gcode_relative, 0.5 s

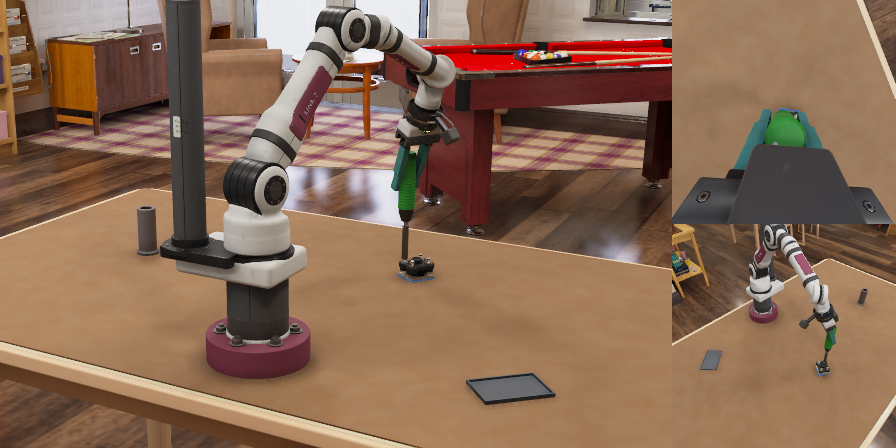R 489 -39 192, 17 30 -94, 87 -50 0, 33. Camera -1351 -843 701, 85 44 -28, 46 -89 1

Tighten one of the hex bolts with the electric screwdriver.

G91 G1 X-0.6 Y0.5 Z-2.9 A0.0 B0.0 C0.0 S0.2
